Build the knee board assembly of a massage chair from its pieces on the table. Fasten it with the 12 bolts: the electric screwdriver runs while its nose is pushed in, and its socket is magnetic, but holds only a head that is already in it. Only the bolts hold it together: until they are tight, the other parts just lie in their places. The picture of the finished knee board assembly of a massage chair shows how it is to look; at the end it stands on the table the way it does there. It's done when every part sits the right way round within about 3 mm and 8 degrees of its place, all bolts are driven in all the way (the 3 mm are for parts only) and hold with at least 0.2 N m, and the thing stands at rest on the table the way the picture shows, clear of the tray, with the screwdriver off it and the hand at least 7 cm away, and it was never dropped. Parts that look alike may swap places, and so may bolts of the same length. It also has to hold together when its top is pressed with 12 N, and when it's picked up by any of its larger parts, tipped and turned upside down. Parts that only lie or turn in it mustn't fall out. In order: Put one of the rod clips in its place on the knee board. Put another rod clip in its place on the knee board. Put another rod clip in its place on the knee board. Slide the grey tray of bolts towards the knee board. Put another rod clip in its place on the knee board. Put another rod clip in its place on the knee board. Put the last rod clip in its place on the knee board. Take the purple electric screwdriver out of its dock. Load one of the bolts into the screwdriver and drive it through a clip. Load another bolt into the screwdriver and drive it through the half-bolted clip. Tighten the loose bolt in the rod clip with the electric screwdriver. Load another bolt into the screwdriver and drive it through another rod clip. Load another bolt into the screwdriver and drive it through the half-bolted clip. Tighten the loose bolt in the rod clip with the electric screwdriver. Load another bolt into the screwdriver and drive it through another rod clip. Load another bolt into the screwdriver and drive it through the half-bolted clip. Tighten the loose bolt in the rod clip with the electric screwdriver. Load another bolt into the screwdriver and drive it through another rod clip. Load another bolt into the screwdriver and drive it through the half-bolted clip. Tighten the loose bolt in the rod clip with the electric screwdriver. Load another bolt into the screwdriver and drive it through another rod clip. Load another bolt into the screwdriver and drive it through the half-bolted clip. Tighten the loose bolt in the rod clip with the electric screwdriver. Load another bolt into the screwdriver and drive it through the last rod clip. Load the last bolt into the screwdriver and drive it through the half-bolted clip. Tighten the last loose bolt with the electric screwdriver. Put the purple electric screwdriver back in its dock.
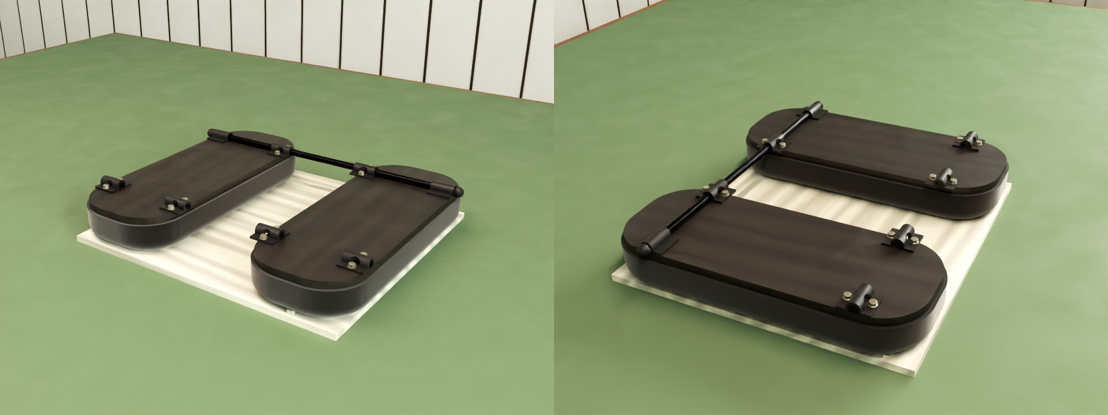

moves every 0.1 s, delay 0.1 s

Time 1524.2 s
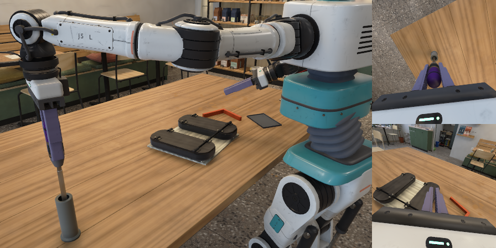C524 R539598556413546517519500598007e650540592 L428587397499600499445500584032e503524394

L500524500
L500524500
L500523500
L501521500
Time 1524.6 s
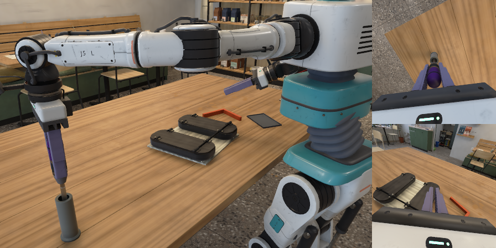C524 R539598556413546517519500598007e650540592 L428598397499600499445500584032e503525394

L501516501
L500511501
hold
hold
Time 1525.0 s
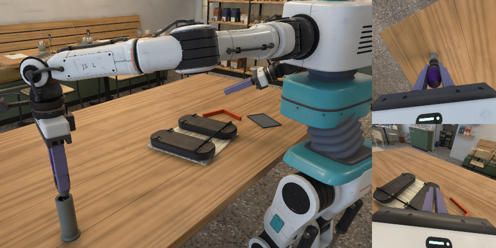C524 R539598556413546517519500598007e650540592 L428605397499600499445500584032e503526395

hold
L501499499
hold
L500499500
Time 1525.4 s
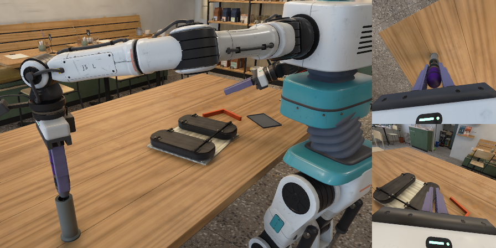C524 R539598556413546517519500598007e650540592 L428605397499600499445500584032e503526394

hold
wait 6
L500500500
L501502500
L501504501
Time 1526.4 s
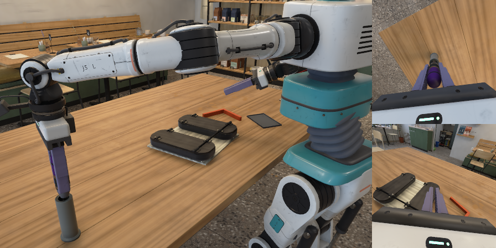C524 R539598556413546517519500598007e650540592 L428605397499600499445500584032e503526395

L500504501
L500504501
L500506500
L500500500
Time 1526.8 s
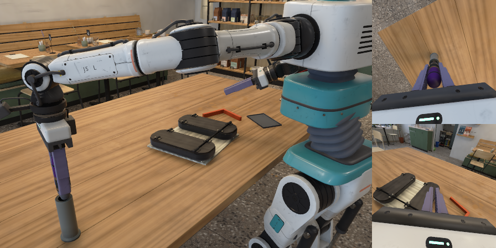C524 R540598556413546517519500598007e650540592 L428606397498600499445500583032e502526395

hold
hold
hold
hold
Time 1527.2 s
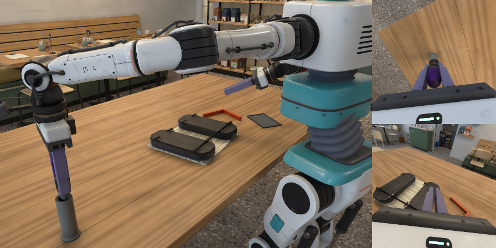C524 R539598556413546517519500598007e650541592 L428606398499600499445500584032e502526395

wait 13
L500500500
L498501502
L497501502
L496501500500500500500
L498501498
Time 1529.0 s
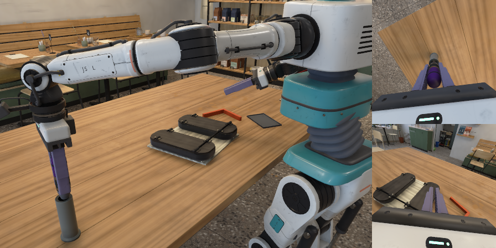C524 R539598556413546517519500598007e650540592 L427606398499600499445500584032e501526396

L501500496
L504498497
L505498499
L505499500
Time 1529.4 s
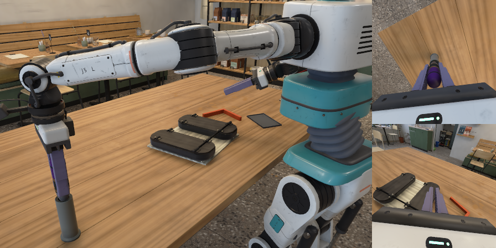C524 R539598556413546517519500598007e650540592 L427606397499600499445500584032e502526395

L505499502
L505500504
L503500505
L501500505
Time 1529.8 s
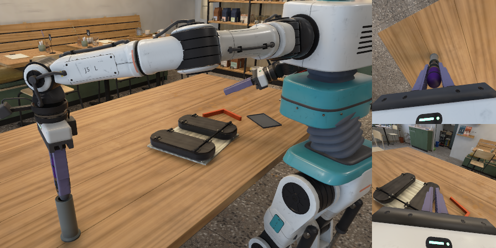C524 R539598556413546517519500598007e650540592 L428606397497600499445500583032e503525394

L499500504
L498500503
L499500499
L499500498
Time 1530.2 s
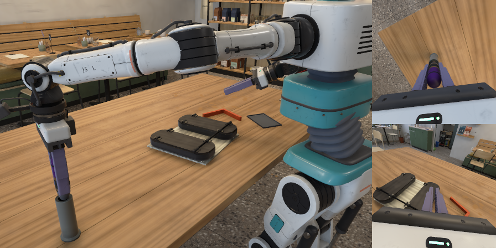C524 R539598556413546517519500598007e650540592 L427607398499600499445500583032e501526396

L501499498
L503499500
L503499501
hold
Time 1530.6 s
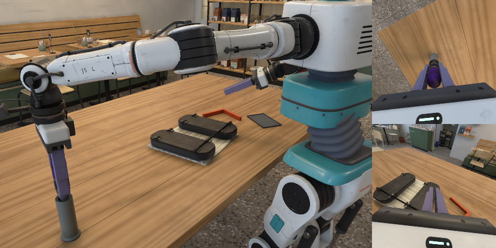C524 R539598556413546517519500598007e650540592 L427607397498600499445500583032e502526395

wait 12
L502500500
L502501500
hold
L502502500
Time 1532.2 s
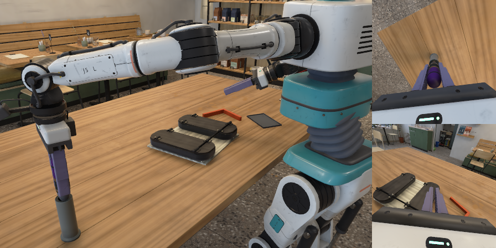C524 R539598556413546517519500598007e650540592 L427607397498600499445500583032e502526395

L502503500
L502503500
L500499500500500500500
L502498500500500499500
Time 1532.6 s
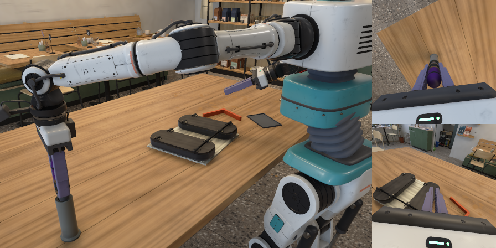C524 R539598556413546517519500598007e650540592 L427608397498600499445499583032e502526395

hold
hold
hold
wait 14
L500500502
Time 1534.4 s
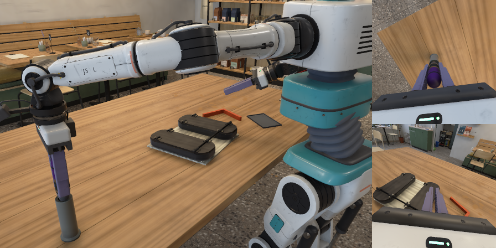C524 R539598556413546517519500598007e650540592 L427607397498600499445500583032e502526395

L499500503
L499501501500500499500
L500500497
L501499496
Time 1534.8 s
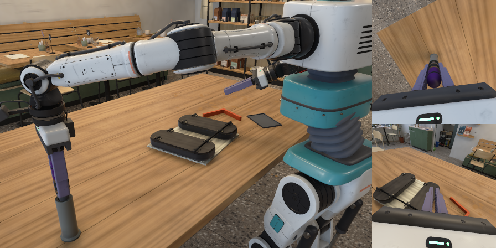C524 R539598556413546517519500598007e650540592 L427608397499600499445500583032e501526396

L503498497
L505499498
L506499499
L506499501
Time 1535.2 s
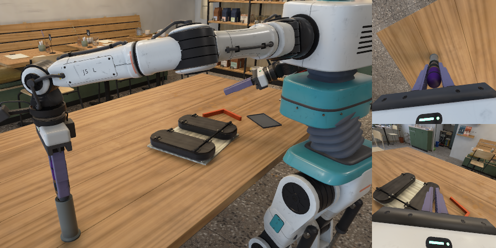C524 R539598556413546517519500598007e650540592 L427608397497600500445499583032e503526394

L505499503
L503499504
L501499504
L500499503
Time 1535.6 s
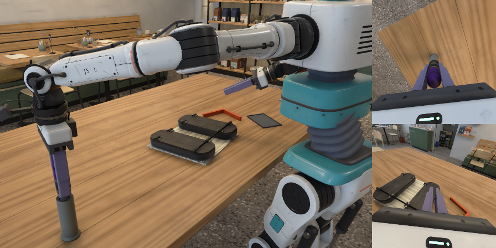C524 R539598556413546517519500598007e650540592 L428608397498600498445500583032e503526394

L499499502
L499499501
L500499499
L502499499
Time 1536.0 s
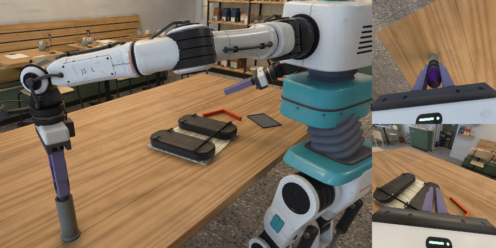C524 R539598556413546517519500598007e650540592 L427608397499600499445500583032e501526396

L504499500
hold
hold
hold
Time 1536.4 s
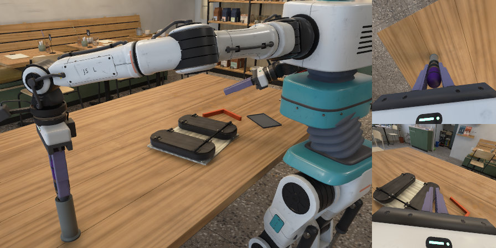C524 R539598556413546517519500598007e650540592 L427608397498600499445500583032e502526395

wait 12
L503500501
hold
L503501501
hold
hold
L503502500
hold
hold
L503501501
hold
hold
hold
hold
L503502501500500498538
hold
